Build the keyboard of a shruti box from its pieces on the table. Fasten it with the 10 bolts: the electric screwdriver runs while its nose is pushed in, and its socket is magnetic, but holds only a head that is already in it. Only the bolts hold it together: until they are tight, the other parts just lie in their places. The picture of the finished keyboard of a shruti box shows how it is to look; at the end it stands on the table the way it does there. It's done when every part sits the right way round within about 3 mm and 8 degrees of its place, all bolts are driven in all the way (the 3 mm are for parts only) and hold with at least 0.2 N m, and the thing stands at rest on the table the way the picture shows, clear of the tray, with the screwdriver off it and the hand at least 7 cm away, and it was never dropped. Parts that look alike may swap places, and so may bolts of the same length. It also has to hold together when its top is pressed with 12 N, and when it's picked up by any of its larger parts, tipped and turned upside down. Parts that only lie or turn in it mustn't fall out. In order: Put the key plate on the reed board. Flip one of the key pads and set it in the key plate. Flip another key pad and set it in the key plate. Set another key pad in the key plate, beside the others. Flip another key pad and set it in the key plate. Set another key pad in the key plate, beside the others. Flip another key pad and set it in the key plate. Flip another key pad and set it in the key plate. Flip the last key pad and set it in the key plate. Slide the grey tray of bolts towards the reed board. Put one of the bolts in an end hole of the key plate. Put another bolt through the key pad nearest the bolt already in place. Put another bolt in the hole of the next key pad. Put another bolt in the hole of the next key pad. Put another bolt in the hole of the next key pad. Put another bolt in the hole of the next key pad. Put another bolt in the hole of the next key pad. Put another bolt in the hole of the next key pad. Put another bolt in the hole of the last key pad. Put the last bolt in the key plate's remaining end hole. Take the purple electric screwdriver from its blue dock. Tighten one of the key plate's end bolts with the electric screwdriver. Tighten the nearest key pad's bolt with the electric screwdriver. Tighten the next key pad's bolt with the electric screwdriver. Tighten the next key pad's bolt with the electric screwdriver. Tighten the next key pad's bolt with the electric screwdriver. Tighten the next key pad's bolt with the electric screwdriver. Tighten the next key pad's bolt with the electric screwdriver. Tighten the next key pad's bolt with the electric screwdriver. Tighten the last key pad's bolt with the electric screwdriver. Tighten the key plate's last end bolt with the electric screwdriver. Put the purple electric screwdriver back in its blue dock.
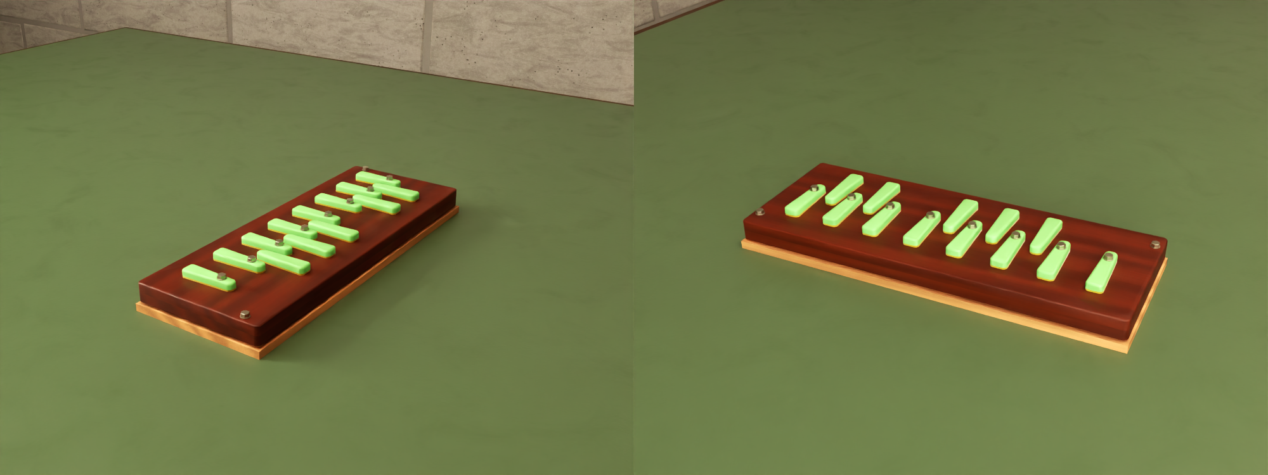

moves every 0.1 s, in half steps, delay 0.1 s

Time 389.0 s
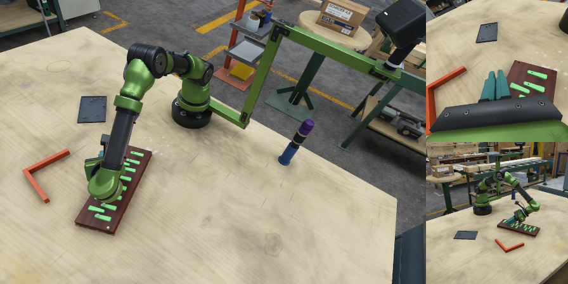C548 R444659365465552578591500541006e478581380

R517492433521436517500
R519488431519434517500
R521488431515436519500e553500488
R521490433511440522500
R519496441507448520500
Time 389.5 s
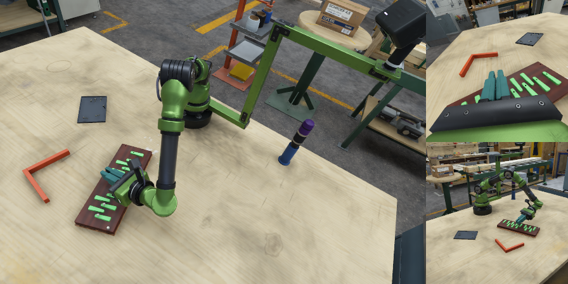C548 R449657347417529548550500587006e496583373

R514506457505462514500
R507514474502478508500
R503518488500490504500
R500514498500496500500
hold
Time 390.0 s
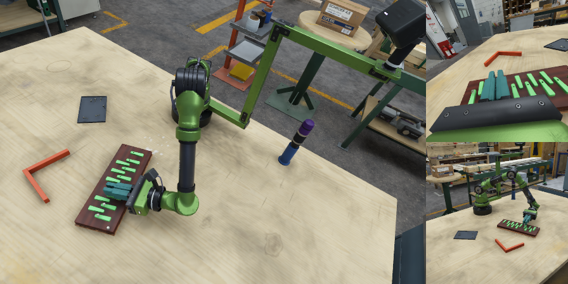C548 R453659336404517520521500598006e503586370

R500502500500500500500
hold
hold
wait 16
R500502500
R500504500
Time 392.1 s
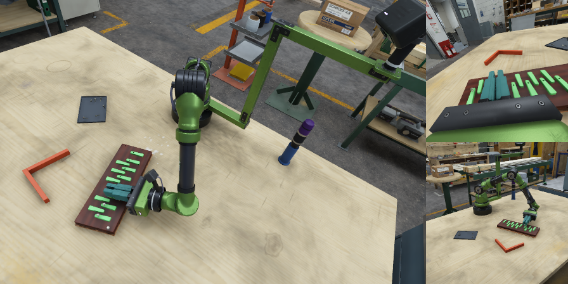C548 R453660336404517520520500598006e503587370

R500506500
R500506500
R500506500
hold
hold
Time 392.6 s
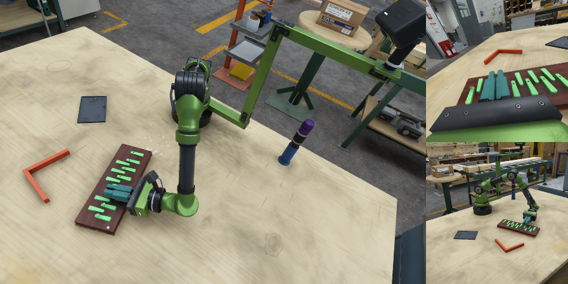C548 R453661336404517520520500598006e503588370

hold
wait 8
R500504500
R500508500
R500508500
R500508500
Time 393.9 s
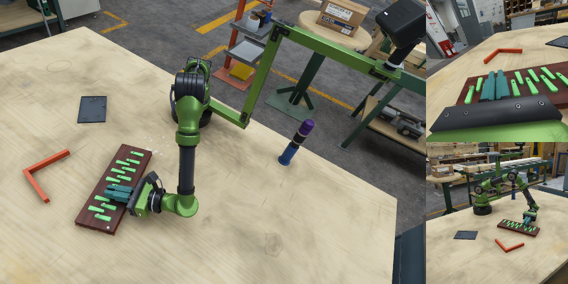C548 R453662337404517520520500598006e503588369

hold
hold
hold
hold
hold
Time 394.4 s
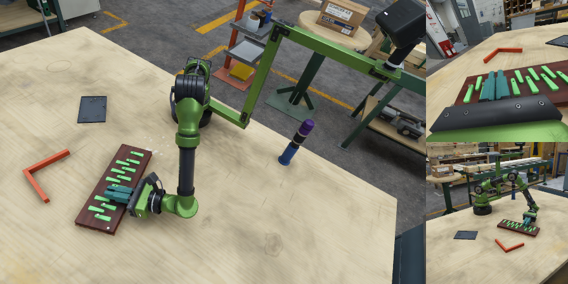C548 R453663336404517520520500598006e503589369

hold
hold
hold
hold
hold
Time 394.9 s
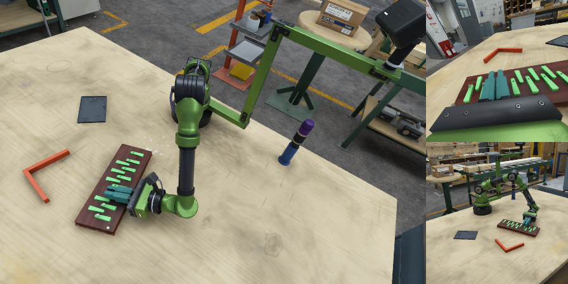C548 R453663336404517520520500598006e503589369

hold
hold
hold
hold
hold
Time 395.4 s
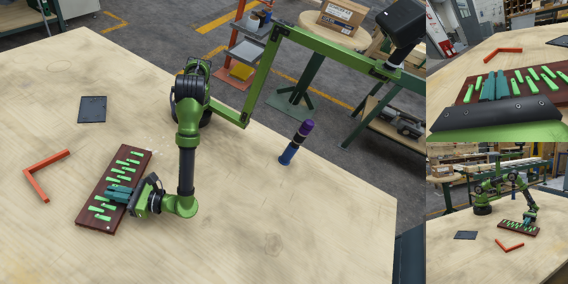C548 R453663336404517520520500598006e503589369

hold
hold
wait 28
R500502500500500500514
R500502500500500500507
hold
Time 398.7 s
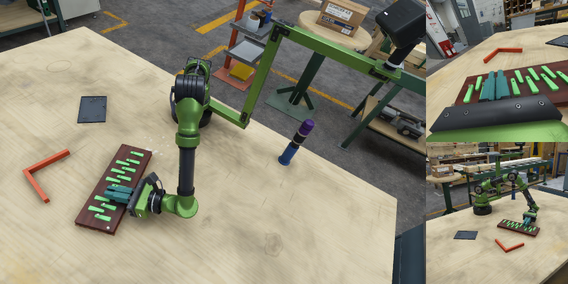C548 R453663336403517520521500598006e503589369

hold
hold
hold
hold
hold
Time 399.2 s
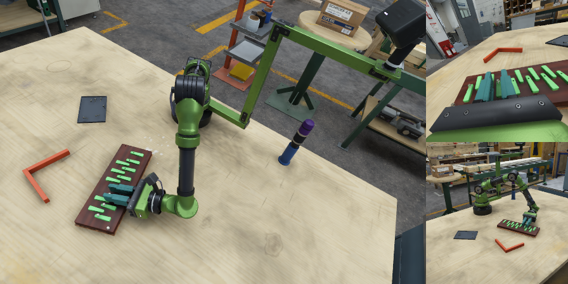C548 R453663336404517520520500598020e503589369

R500500500500500500504
hold
R500498500
hold
R498492502500502498500
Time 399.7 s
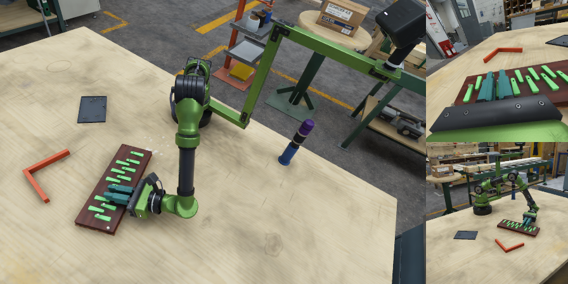C548 R453663336404517520520500598013e503589369

R498486506500506496500
R497482514498516492511
R493482524495530486500e472486511
R491486532491546480500
R492492542487558475500
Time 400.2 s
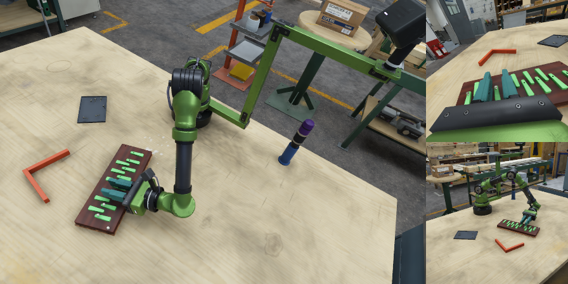C548 R452659341410525536537501593024e498585371

R492496544483564473500
R494496544481564475500
R496496544477566479500
R496494542475566483500e437492527
R496494540475566487500
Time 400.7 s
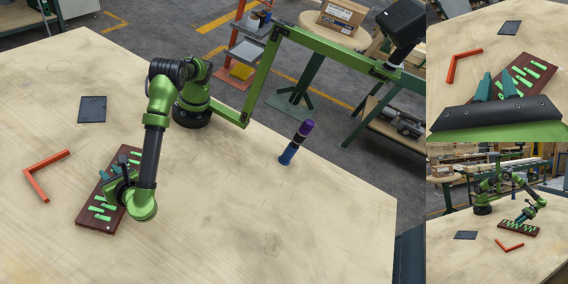C548 R450658352448550569580501559024e487584375

R496494538473568489500
R496494534472568493500
R493498532472568497500
R493500532474566501500
R491502530474566505500
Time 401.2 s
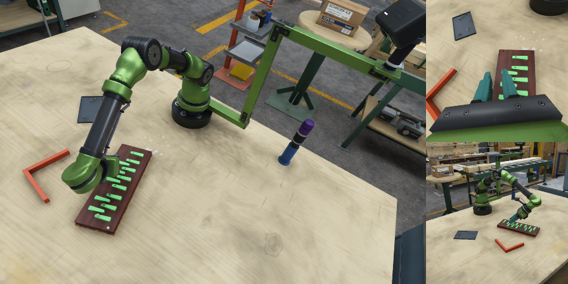C548 R449656362501572569600501499024e471578387

R489504531474568507500
R489504529476568509500e469464575
R487502529479570513500
R485502529483570515500
R483502529487570515500
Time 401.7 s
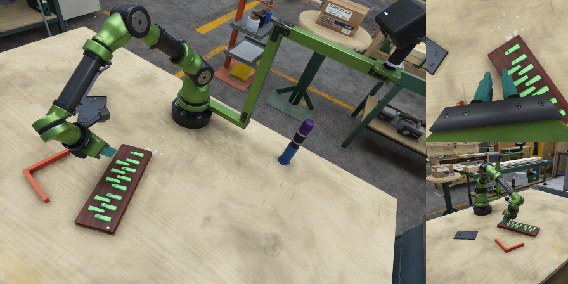C548 R445657371532588536574501433024e462567410

R479504529489570515500
R479502531491570516500
R479502531495570516500
R477502531497572516500
R475502531499572516500
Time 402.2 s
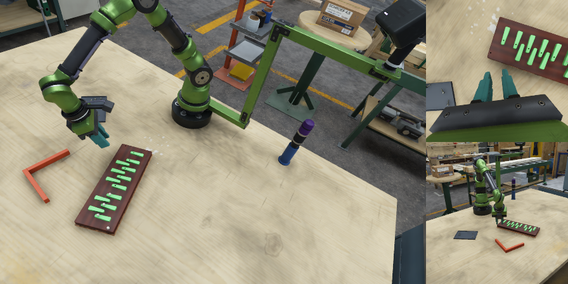C548 R441658378532594508522500403024e466559420

R476502533501570516500
R474500535505570516500
R474500535507572514500
R474502537507572512500
R474502539506570510500
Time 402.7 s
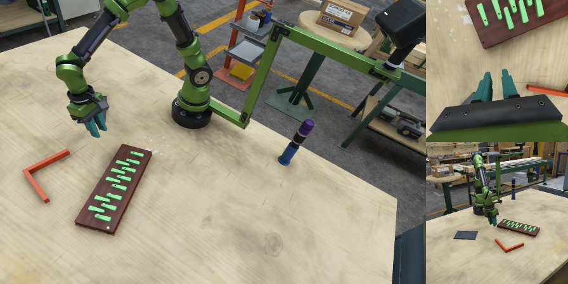C548 R434658388517598492455501411024e474553426

R476502539508570510500
R476504539508572508500
R476506539508572506500e504498504
R476506539508572504500
R478504541508574502500
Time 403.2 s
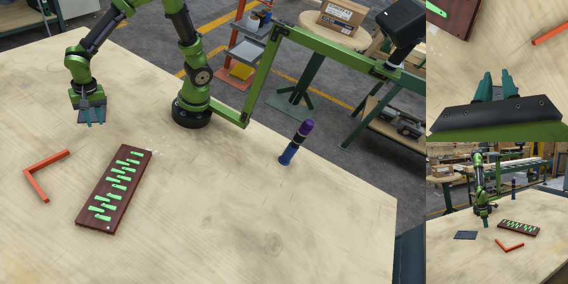C548 R426660400502600493406500466024e478550427

R480506541506574500500
R480510541506572500500
R480510539506572500500
R480510539504572500500
R482512537502568500500
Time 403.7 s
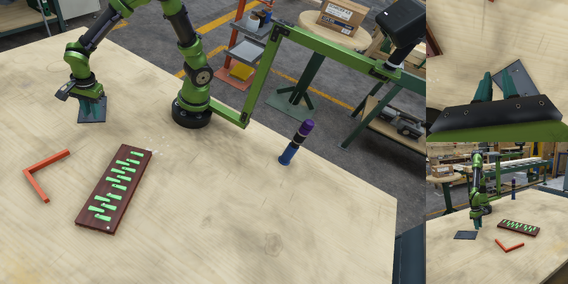C548 R421661410500600498404500528024e477551425

R481516533502562500500
R485516527502548498500
R493516518502530498500
R496512510500514500500
R500508502500504500500
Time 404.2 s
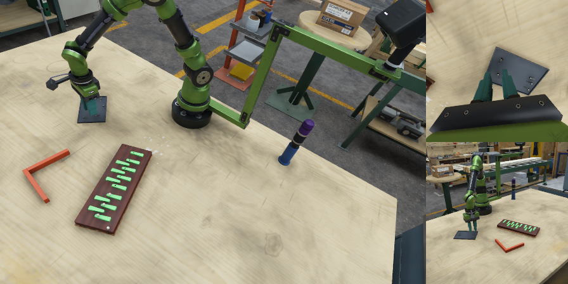C548 R417666418500600500431500572024e472554423

hold
hold
hold
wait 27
R500502500500500500486
hold
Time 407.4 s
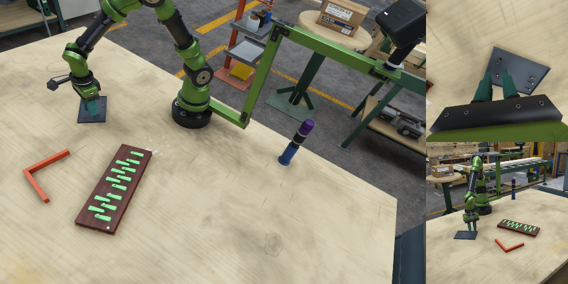C548 R417666418500600500431500573024e472555422

R500504500500502500500
R500510500
R500516500500502500500
R500522500500502500500
R500522500500502502500
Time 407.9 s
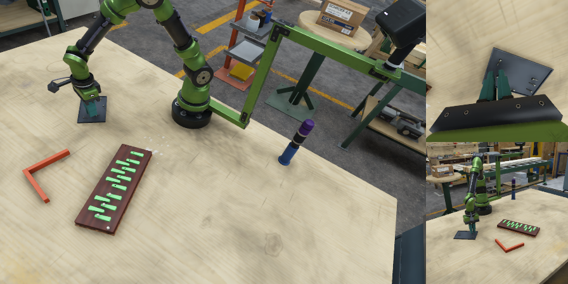C548 R417669418500600500432500574010e471555422

R500518500
R500516500
R500512500
R500506500
R500504500
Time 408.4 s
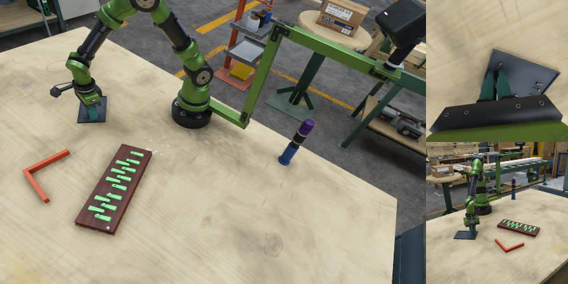C548 R417674418500600500433500574010e468557421

R500504500500502500490
hold
R500504500500500500500
hold
hold
hold
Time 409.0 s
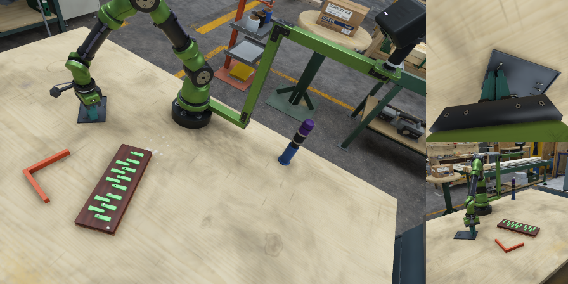C548 R417674418500600500433500574006e468558421

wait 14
R500502502
R502498500500498500500
R504490494498494502500
R507478480492486506500
R512468463487472513500
R518464447479460517500
R525464431471450519500
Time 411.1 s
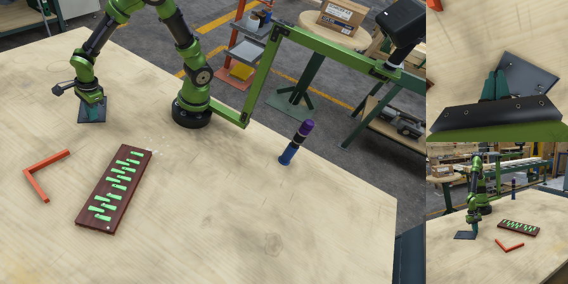C548 R420667410492599489419500559006e475552426

R528468423467446518500
R532474420463444516500
R534482420461442512500
R538488418460442506500e473510523
R542494418458442502500e460518504
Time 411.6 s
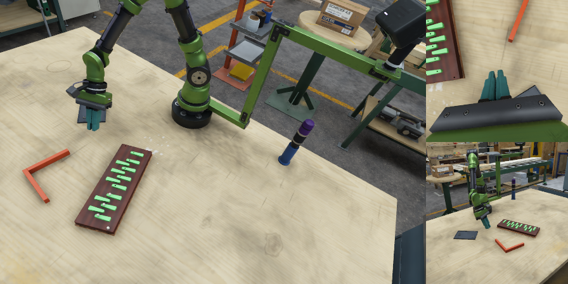C548 R429661389496588452400501509006e476550436

R542496418458442498500e450528490
R542496420460442494500
R545496424459442490500
R547494428461442486500
R547492430463442482500
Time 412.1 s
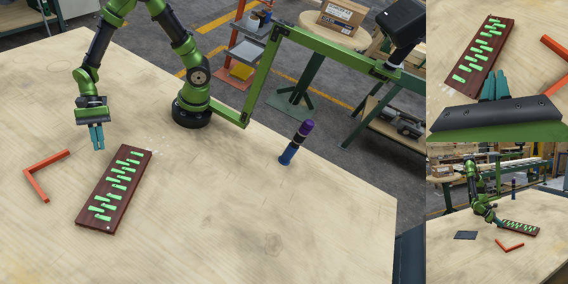C548 R441660367535563431411501455006e459562434

R547492432467442477500
R547488436471442475500
R545486440473444471500
R541486444477448469500
R534490452483454473500
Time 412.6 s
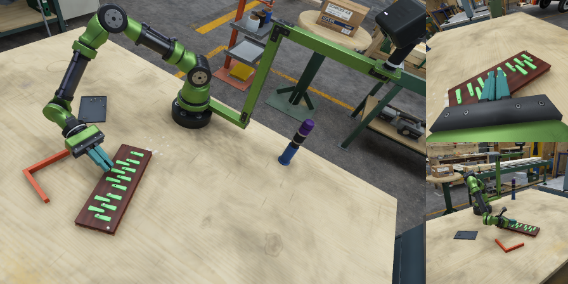C548 R452657351578533447443500418006e444580427

R524502467489466478500
R517512479493480486500
R510516490496490492500
R504512496
R500506498
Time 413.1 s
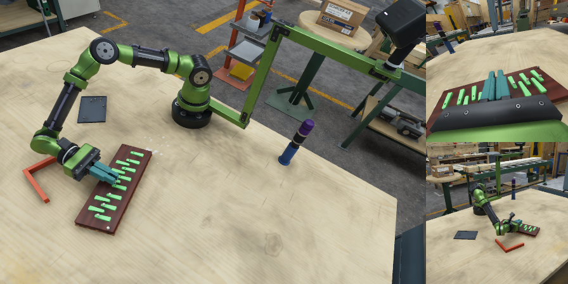C548 R458659344592517465464500407006e439600415

R500504500
hold
hold
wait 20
R500500498
R498502498
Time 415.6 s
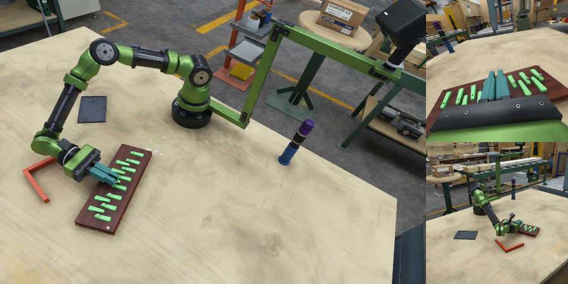C548 R458659344592517464464500407006e438601415

R498506498
R500506500
R500506500
hold
R500504500
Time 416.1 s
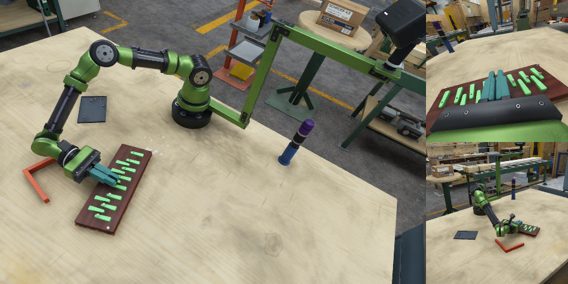C548 R457661344592517464464500407006e438602415

R500502500
hold
hold
hold
hold
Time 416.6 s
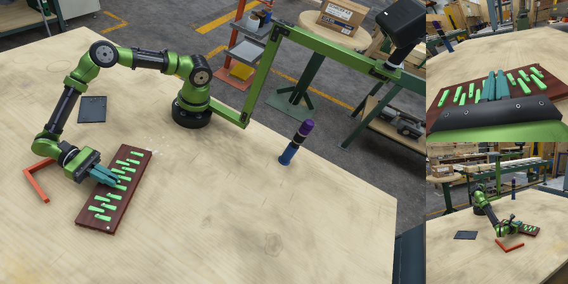C548 R457661344592517464464500407006e438602414

hold
hold
hold
hold
hold
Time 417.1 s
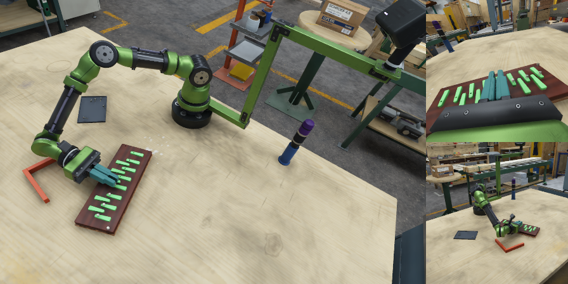C548 R457661344592517464464500407006e438602414

hold
hold
R500502500
hold
R500504500
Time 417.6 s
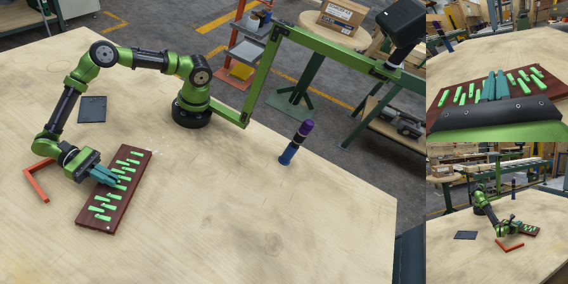C548 R457661344592517464464500407006e438602414

R500506500
R500508500
R500506500
R500504500
hold
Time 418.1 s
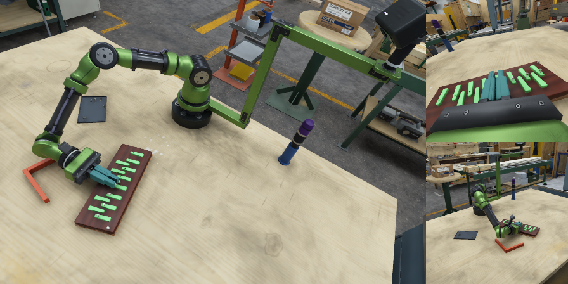C548 R457663344592517464464500407006e438604414

hold
hold
hold
hold
hold
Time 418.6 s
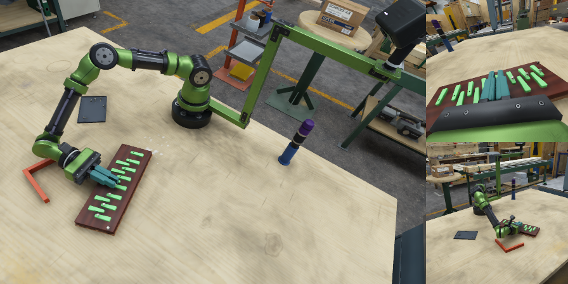C548 R457663344592517464464500407006e438604414

hold
hold
hold
hold
hold
hold
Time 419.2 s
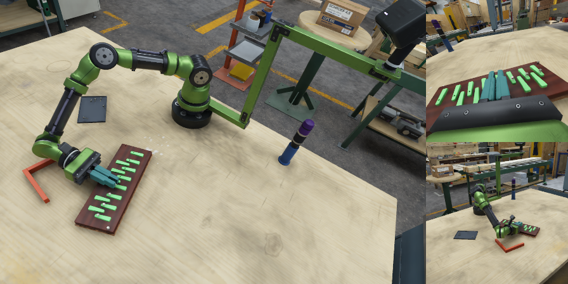C548 R457663344592517464464500407006e438604414

hold
hold
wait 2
R500502500502500502514
R500502500502500502507
R500502500500500500500
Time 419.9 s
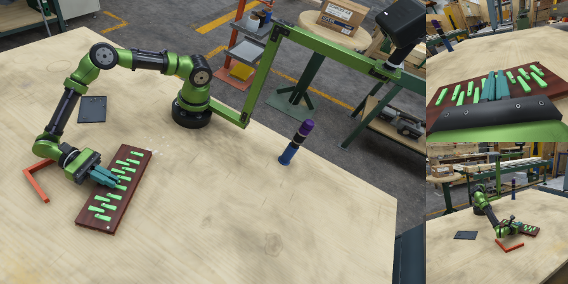C548 R457663344592517464464500407006e438603414

hold
hold
hold
hold
R500496500
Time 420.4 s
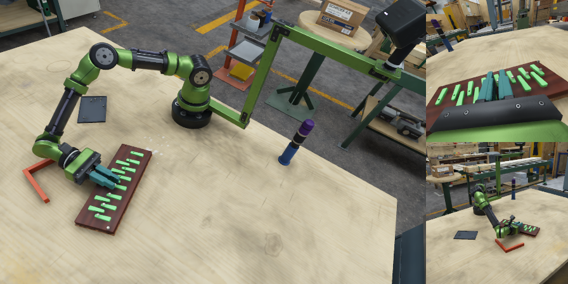C548 R457663344592517464464500407013e438604414

hold
R498492500500502502500
R496486502502504504512
R488482511507514514500
R481482519511526524500
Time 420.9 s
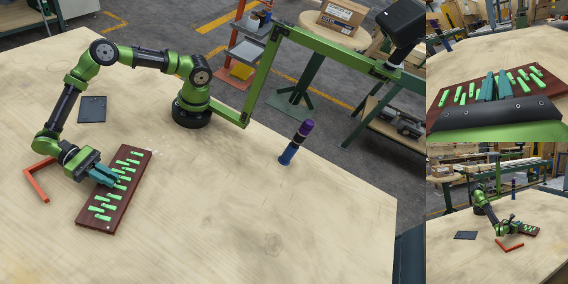C548 R457661344590520462461500408013e438601415

R473484525517538531500
R467490532524546535500
R462492540530550535500
R460494544532552533500
R460496546535554528500
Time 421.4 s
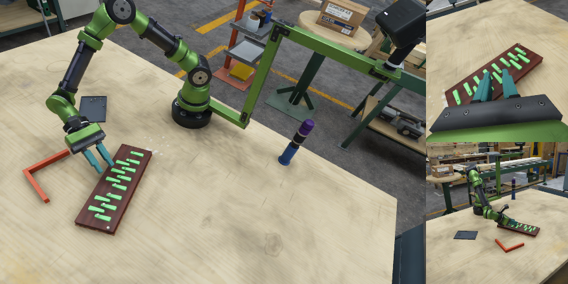C548 R448657353558555440428501431025e450572425

R458500548537554524500
R456500550539554520500
R457502556539556516500
R459504560539558510500
R461504562538560506500
